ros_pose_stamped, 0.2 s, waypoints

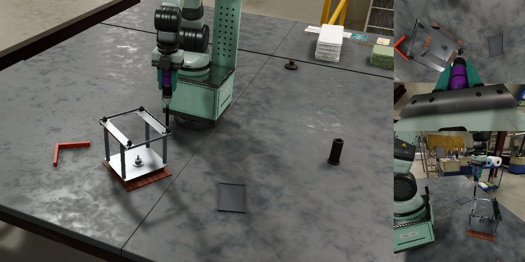R 417 60 365, 0 0 -100, -21 98 0, 33. Camera 1627 648 1026, -79 -31 -53, -39 92 4
pose: {position: {x: 0.4169, y: 0.0602, z: 0.3650}, orientation: {x: 0.103, y: -0.995, z: 0.001, w: 0.000}}
gripper: {position: 0.0330}

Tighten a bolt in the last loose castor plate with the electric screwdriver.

pose: {position: {x: 0.4122, y: 0.0585, z: 0.3600}, orientation: {x: 0.103, y: -0.995, z: 0.000, w: 0.000}}
gripper: {position: 0.0000}
